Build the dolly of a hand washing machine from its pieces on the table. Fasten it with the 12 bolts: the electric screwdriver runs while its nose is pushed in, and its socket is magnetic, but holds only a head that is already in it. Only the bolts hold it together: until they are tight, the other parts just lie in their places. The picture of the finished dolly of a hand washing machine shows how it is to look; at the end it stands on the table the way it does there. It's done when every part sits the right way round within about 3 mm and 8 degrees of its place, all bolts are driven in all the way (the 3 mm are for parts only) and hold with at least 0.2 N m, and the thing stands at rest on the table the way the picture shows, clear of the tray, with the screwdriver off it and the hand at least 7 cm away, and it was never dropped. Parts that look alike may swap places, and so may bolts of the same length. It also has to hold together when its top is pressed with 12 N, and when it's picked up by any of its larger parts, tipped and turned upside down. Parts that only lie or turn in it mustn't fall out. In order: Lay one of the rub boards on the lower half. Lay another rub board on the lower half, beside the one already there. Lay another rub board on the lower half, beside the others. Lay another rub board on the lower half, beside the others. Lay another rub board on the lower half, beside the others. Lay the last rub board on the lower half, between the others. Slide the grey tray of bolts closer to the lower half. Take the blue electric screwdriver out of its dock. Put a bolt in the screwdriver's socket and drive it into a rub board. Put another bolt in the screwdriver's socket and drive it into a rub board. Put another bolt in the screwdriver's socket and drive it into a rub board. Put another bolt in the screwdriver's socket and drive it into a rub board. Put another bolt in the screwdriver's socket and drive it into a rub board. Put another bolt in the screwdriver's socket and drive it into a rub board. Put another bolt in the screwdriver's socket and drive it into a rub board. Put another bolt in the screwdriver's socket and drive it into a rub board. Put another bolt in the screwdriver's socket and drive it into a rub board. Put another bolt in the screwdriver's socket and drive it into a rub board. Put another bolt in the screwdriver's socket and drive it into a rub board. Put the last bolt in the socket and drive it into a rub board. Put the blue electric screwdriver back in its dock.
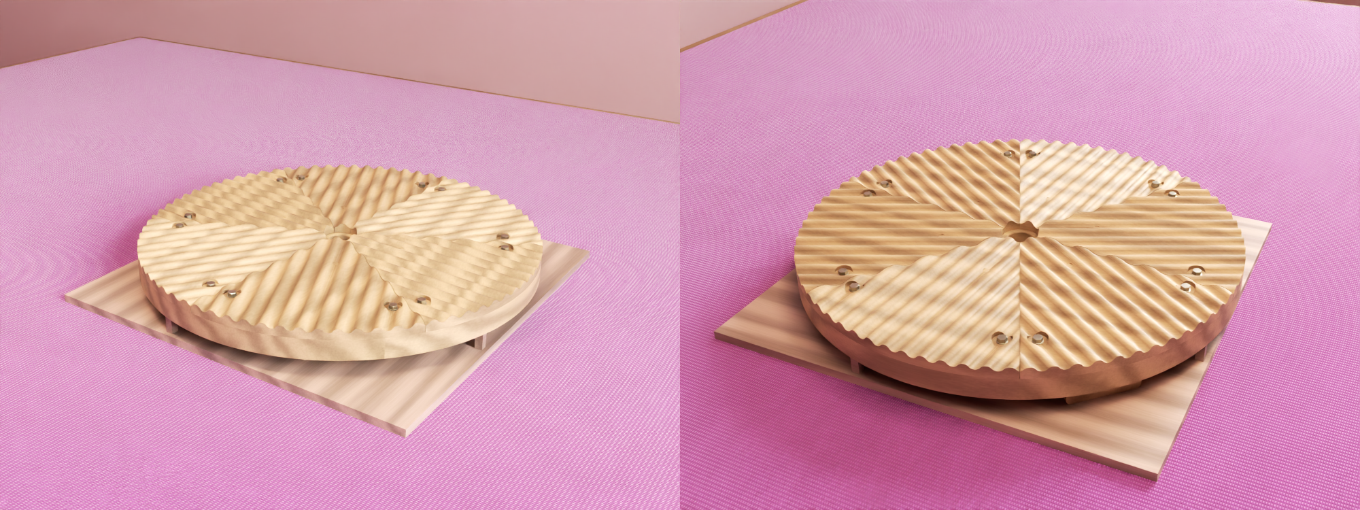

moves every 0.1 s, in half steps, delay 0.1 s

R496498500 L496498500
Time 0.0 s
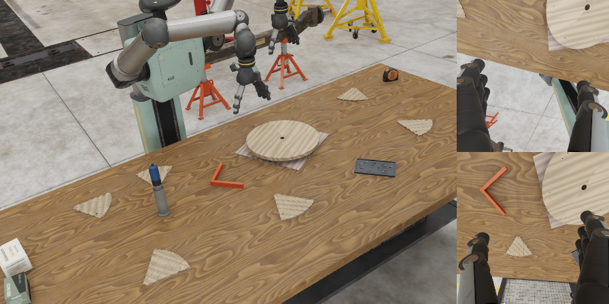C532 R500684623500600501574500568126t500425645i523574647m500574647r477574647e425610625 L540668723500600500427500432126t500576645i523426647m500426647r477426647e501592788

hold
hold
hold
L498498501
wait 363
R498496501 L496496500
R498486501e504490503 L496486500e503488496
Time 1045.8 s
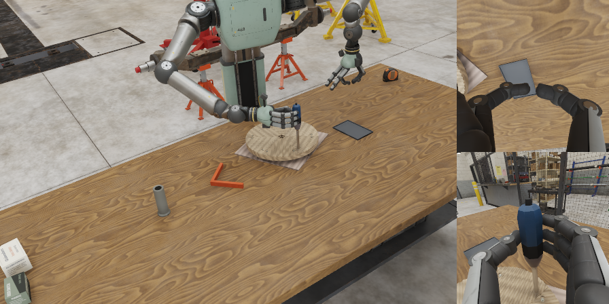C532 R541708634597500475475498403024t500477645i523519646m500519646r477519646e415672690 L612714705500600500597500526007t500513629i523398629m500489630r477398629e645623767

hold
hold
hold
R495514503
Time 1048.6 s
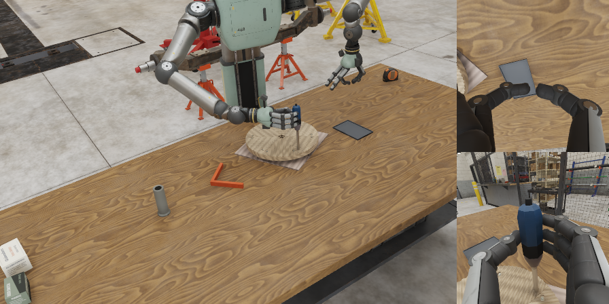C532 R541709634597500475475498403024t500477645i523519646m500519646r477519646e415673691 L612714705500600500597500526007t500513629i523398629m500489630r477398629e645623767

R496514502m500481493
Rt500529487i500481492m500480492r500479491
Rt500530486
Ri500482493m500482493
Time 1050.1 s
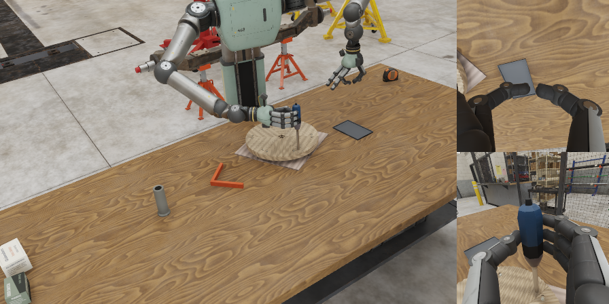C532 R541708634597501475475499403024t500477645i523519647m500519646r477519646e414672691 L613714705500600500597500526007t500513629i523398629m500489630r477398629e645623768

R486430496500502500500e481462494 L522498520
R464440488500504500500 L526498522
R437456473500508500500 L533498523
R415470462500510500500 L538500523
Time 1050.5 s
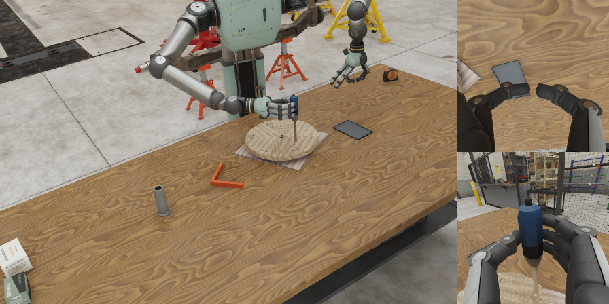C532 R538697632596501473473499404024t500477645i523519647m500519646r477519646e409665691 L619714709500600500597500526007t500513629i523398629m500489630r477398629e646622773

R410478460500510500500e457478521 L537500526
R408480461499510498500 L539498526
R408480461499510498500 L541498525
R411482462500510500500e469482522 L539500526
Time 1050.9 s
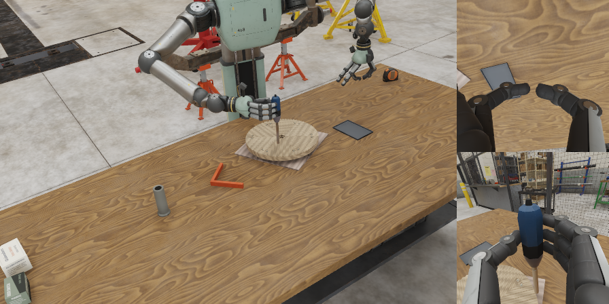C532 R519691623594501466466499406024t500477645i523519647m500519646r477519646e398660696 L627714714500600500597500526007t500513629i523398629m500489630r477398629e648625781

R410482460500510500500 L540500528
R411482462500510500500 L539500526
R411484462500510500500 L538500525
R413480461499510498500 L535498522
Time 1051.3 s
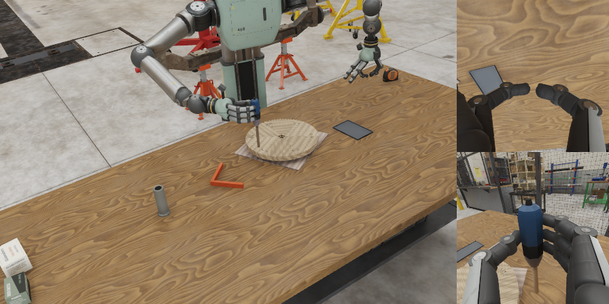C532 R499688614591501459459499409024t500477645i523519647m500519646r477519646e390656702 L636714719500600500597500526007t500513629i523398629m500489630r477398629e650628789

R413482461499512498500e483488514 L528498519
R417482465499512498500 L522498515
R425484468500510500500 L518498513e499496507
R438488475500506500500 L516498512
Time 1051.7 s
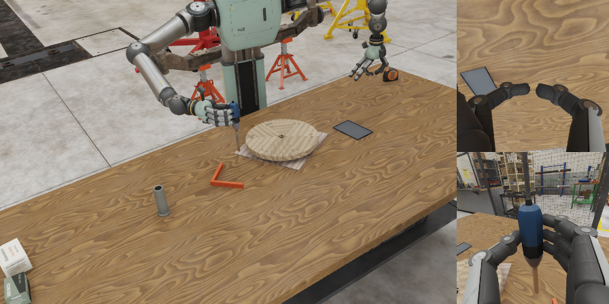C532 R480685606587500451451499413024t500477645i523519647m500519646r477519646e385654706 L643714723500600500597500526007t500513629i523398629m500489630r477398629e650630794

R456488483500504500500 L511498508
R476492490500504500500 L506500506
R491494496
hold
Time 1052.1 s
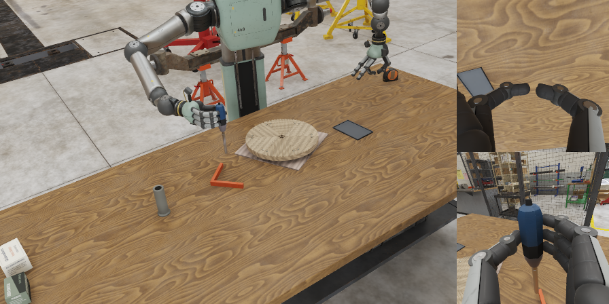C532 R470683601585501448448499415024t500477645i523519647m500519646r477519646e384653708 L645714725500600500597500526007t500513629i523398629m500489630r477398629e650630796

L499498503
hold
B501499500
B504492499
R499498503 B509481497
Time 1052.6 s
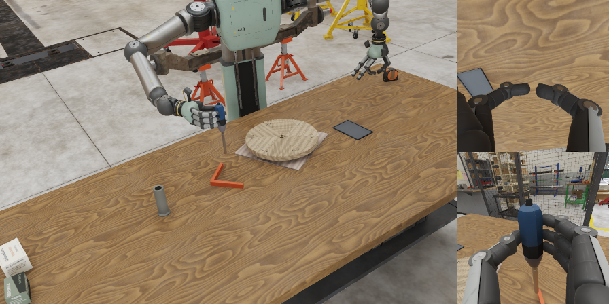C532 R470683601585501448448499415024t500477645i523519647m500519646r477519646e384653707 L645714725500600500597500526007t500513629i523398629m500489630r477398629e650630796

B514469494
B519459492
B523450491
B526445491
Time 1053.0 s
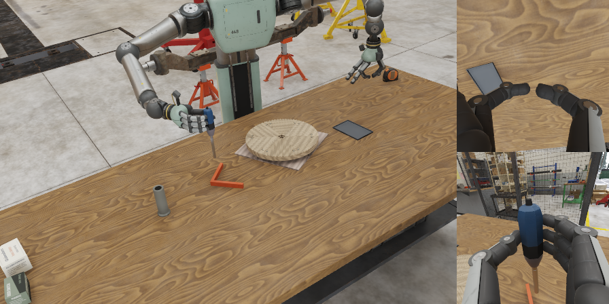C532 R457683593584501446446499416024t500477645i523519647m500519646r477519646e372653701 L634714714500600500597500525007t500513629i523398629m500489630r477398629e640630784

B527444490
B526444490
B524447491
B521454492
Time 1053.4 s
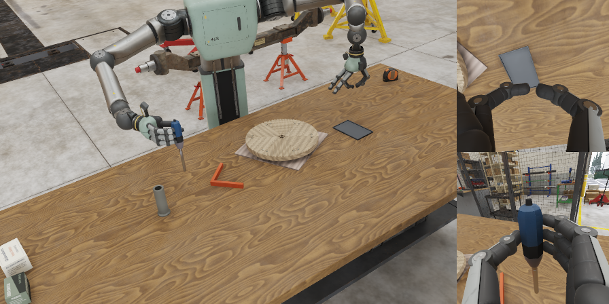C532 R430683576583501444444499417024t500477645i523519647m500519646r477519646e349653687 L611714692500600500598500522007t500513629i523398629m500489630r477398629e619630763

B518463493
B512474495
B507486497
hold
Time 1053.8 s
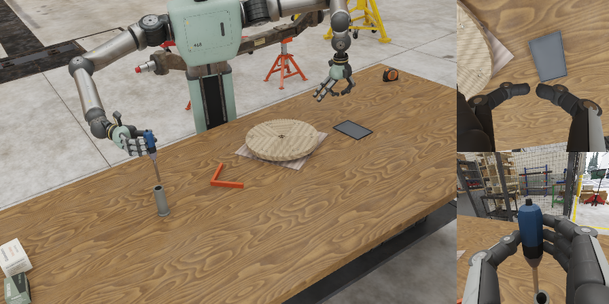C532 R411684566582501442442500418024t500477645i523519647m500519646r477519646e332653679 L594714678501600500598499520007t500513629i523398629m500489630r477398629e604630749

hold
hold
hold
hold
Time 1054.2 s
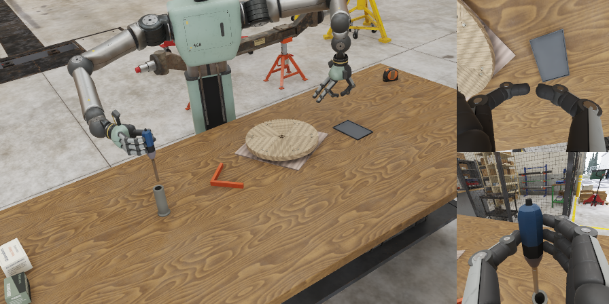C532 R411682566582501442442499418024t500477645i523519647m500519646r477519646e331653678 L594714678500600500598500520007t500513629i523398629m500489630r477398629e603630748

hold
hold
hold
hold
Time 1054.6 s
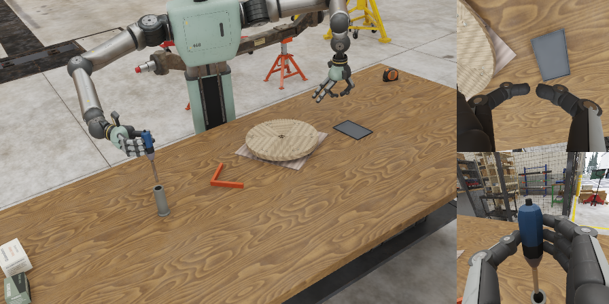C532 R410683565582501442442499418024t500477645i523519647m500519646r477519646e331653678 L593714677500600500598500519007t500513629i523398629m500489630r477398629e603630748

hold
hold
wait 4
Rm500482493
hold
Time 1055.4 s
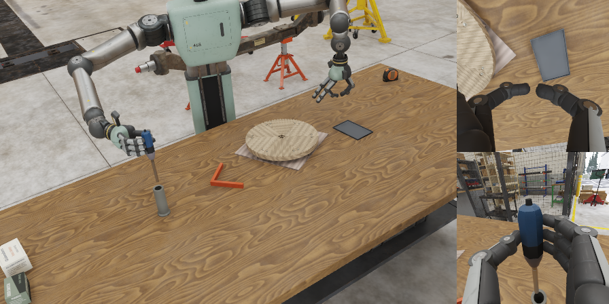C532 R410683566582501442442499418024t500477645i523519647m500519646r477519646e331653678 L594714677500600500598500519007t500513629i523398629m500489630r477398629e603630748

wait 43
R499504503
R496516505
R495530503497500499500
R495542503e513536495
R497556504
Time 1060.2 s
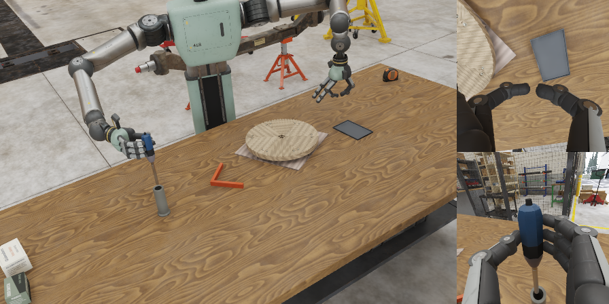C532 R410687566582500442442499418024t500477645i523519647m500519646r477519646e332655678 L594714677500600500598500519007t500513629i523398629m500489630r477398629e603630748

R499562503e520550498
R501560502
R499566503e523556501
R499558503
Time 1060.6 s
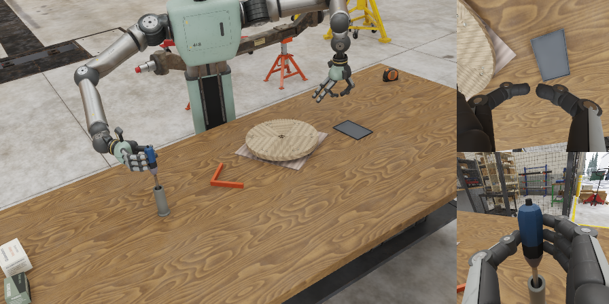C532 R409700566582500442442499418024t500477645i523519647m500519646r477519646e336665677 L594714677500600500598500519007t500513629i523398629m500489630r477398629e603629748

R499550503e521544500
R498534501
R499526503
R499516503e513520500
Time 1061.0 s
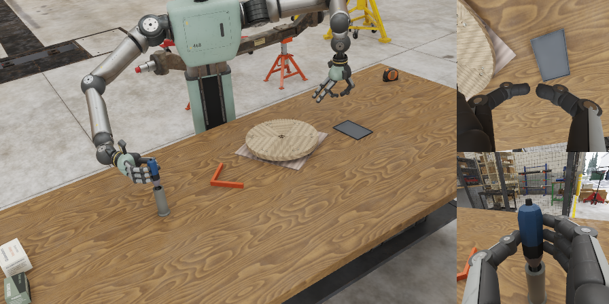C532 R409712566582500442442498418024t500477645i523519647m500519646r477519646e340674678 L594714677500600500598500519007t500513629i523398629m500489630r477398629e603630748

R501516502
R500516504
hold
hold
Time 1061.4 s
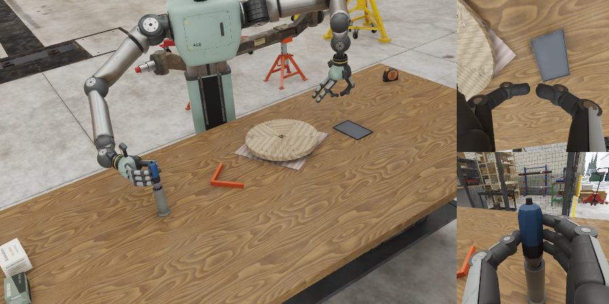C532 R409714566582499442442498418024t500477645i523520647m500519646r477519646e341677678 L594714678500600500598500519007t500513629i523398629m500489630r477398629e603630748

hold
hold
Rt500525489i500486495m500485494r500485494
Rt500510497i500495498m500494498r500494498
Rt500499500i500501500m500501500r500500501
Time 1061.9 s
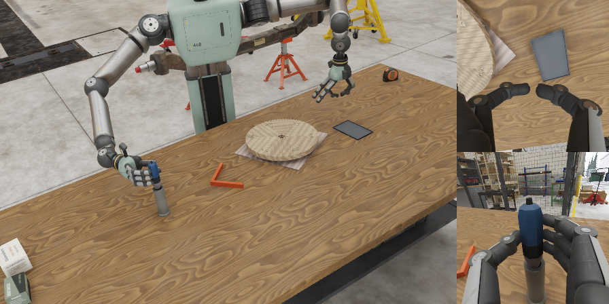C532 R409714566582499442442498418025t500477645i523520647m500519646r477519646e342677678 L594714678500600500598500519007t500513629i523398629m500489630r477398629e603630748

Rr500501500
hold
R499506503t500500499i500501500m500501500
Rt500498500i500502500m500502500r500502500
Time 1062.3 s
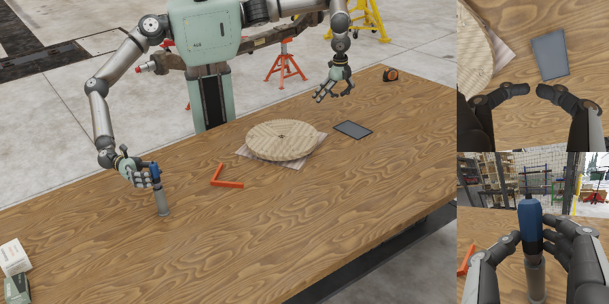C532 R409716566582500442442498418029t500475645i523522647m500521646r477521646e342677678 L594714677500600500598500519007t500513629i523398629m500489630r477398629e603630748

Rt500494500i500508500m500507500r500507500
Rt500490500i500511499m500510500r500512500
Rt500488500i500512499m500512500r500513500
Rt500492500
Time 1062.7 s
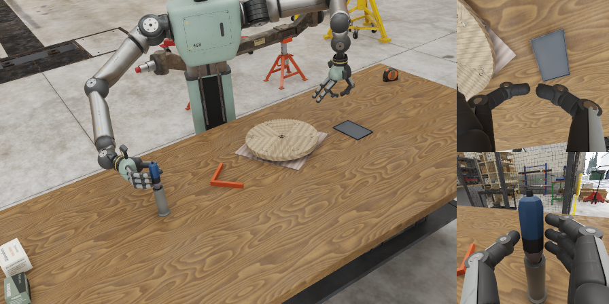C532 R409716566582500442442498418039t500470645i523528647m500527646r477527646e342677678 L594714677500600500598500519007t500513629i523398629m500489630r477398629e603630748

hold
hold
hold
R497498504t500499500i500501500m500502500r500501500
R490498510t500495500i500504500m500505500r500505500
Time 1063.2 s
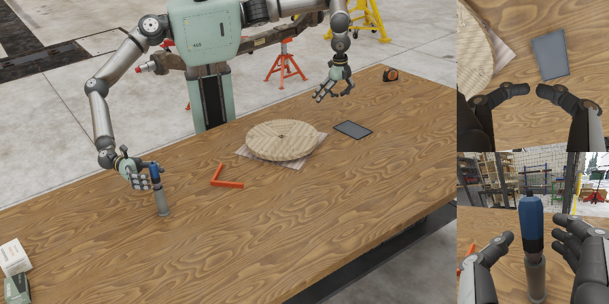C532 R409716566582500442442498418055t500463645i523536646m500535646r477536646e342677678 L594714677500600500598500519007t500513629i523398629m500489630r477398629e603630748

R477498520t500492500i500508500m500509500r500508500e488506520
R455498531m500507500
R439498543
R434496550
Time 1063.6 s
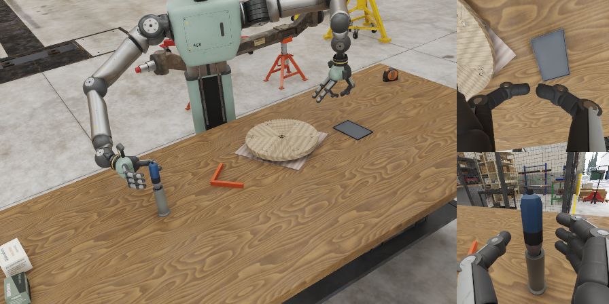C532 R404716569581500442442498419068t500457645i523542646m500542646r477542646e338677683 L594714677500600500598500519007t500513629i523398629m500489630r477398629e603630748

R437498548
R452498538
R468498524
R483500514
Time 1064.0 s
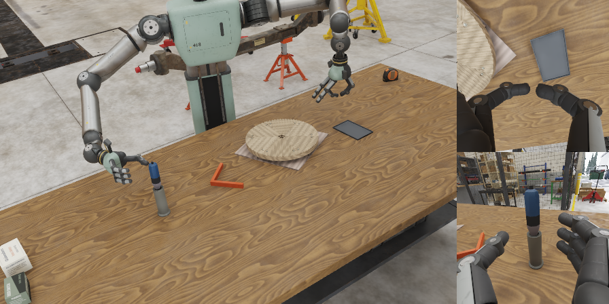C532 R391716579581500442442498419071t500455645i523544646m500543646r477543646e331673691 L594714678500600500598500519007t500513629i523398629m500489630r477398629e603630748

hold
hold
hold
hold
